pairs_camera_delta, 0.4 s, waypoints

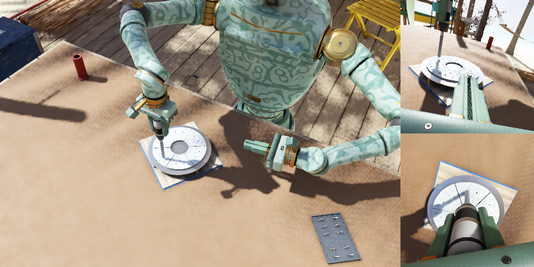R -124 -12 1074, 1 67 75, -87 -37 34, 33. L 152 36 1113, -92 -23 30, 38 -70 61, 2. Base. Camera 976, 0 -66 -75

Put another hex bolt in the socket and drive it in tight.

R: position x=+10 y=-25 z=-30 rotation rx=+0.0 ry=-0.1 rz=+0.0 grip=-10 | L: position x=+0 y=+0 z=+0 rotation rx=-0.1 ry=+0.0 rz=+0.0 grip=+3 | base forward=+0 left=+0 turn_left=+0.0
